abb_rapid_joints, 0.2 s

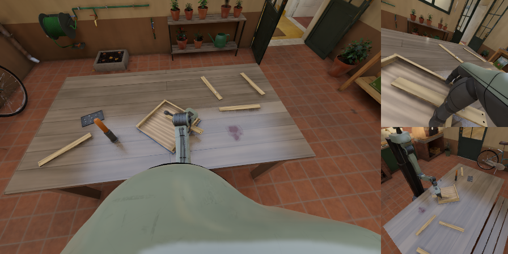R joints 8 8 106 -13 -75 42, 639 -100 75, 20 15 -97, 68 -73 2, 70, tips 20 -7 149, 20 111 150, 8 53 89, -13 48 80. Torso joints 629. Base. Head -12 57. Camera 99 -15 836, 54 -12 -84, -21 -98 0
MoveAbsJ [8.3,7.6,106.2,-13.4,-75.2,42.2], vmax, fine, tool0;
g_MoveTo 69.9;
Set_thumb [20.0,-7.1,148.6];
Set_index [19.7,111.1,150.0];
Set_middle [8.0,52.7,89.3];
Set_ring [-13.4,48.3,79.7];
Set_torso [628.9];
Set_base [0.0,0.0,0.0];
Set_head [-12.4,56.7];

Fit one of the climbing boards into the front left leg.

MoveAbsJ [11.3,5.5,109.3,-11.0,-75.2,40.2], vmax, fine, tool0;
g_MoveTo 58.2;
Set_thumb [20.0,1.3,149.0];
Set_index [19.7,101.3,150.0];
Set_middle [8.0,52.5,88.5];
Set_ring [-13.4,48.3,79.8];
